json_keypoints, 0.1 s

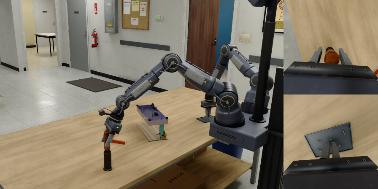R 475 -285 30, 0 0 -100, 42 91 0, 7. L 424 718 156, 15 39 -91, 94 -34 0, 52. Base. Camera -645 1482 793, 70 -66 -28, -69 -73 1
{"right": {"points": [474.7, -285.3, 150.4, 469.3, -297.6, 30.4, 480.8, -273.0, 30.4]}, "left": {"points": [406.6, 671.3, 265.0, 457.8, 706.2, 156.2, 390.5, 730.7, 155.9]}, "base": [0.0, 0.0, 0.000]}

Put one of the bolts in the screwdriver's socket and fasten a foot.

{"right": {"points": [474.7, -285.5, 150.4, 469.0, -298.3, 30.3, 481.1, -272.4, 30.4]}, "left": {"points": [407.3, 672.0, 256.7, 458.7, 706.9, 148.0, 391.4, 731.6, 147.7]}}
